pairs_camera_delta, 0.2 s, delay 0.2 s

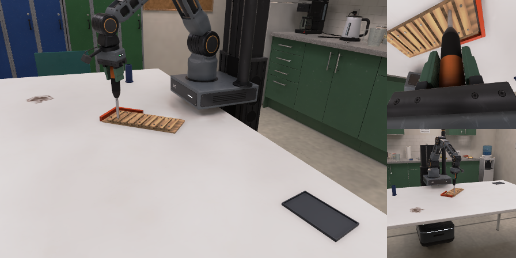R -296 -198 1096, 4 85 52, -87 -22 43, 33. Base. Camera 469, 3 -91 -41

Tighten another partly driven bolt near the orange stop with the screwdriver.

position x=+0 y=+2 z=+1 rotation rx=+0.1 ry=+0.0 rz=+0.0 grip=-33 | base forward=+0 left=+0 turn_left=+0.0
